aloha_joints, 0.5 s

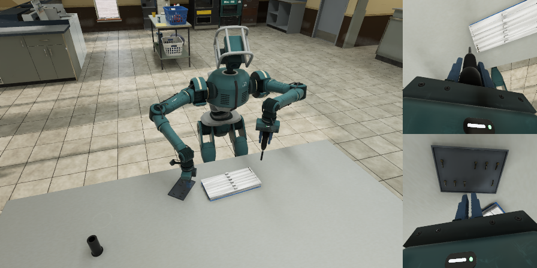R joints 87 60 -108 83 -87 69 138, 488 -388 48, 0 3 -100, -90 43 1, 8. L joints 103 13 -91 76 -78 95 33, 501 20 265, 0 0 -100, -50 -87 0, 35. Torso joints 357. Base. Camera 1366 -572 999, -79 23 -57, 28 96 0
[1.802, 0.221, -1.589, 1.318, -1.361, 1.660, 0.577, 0.31, 1.527, 1.048, -1.881, 1.456, -1.517, 1.205, 2.409, 0.07, 0.357, 0.000, 0.000, 0.000]

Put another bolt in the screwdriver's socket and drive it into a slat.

[1.808, 0.220, -1.585, 1.315, -1.357, 1.667, 0.576, 0.00, 1.571, 1.046, -1.944, 1.432, -1.518, 1.201, 2.621, 0.08, 0.355, 0.000, 0.000, 0.000]
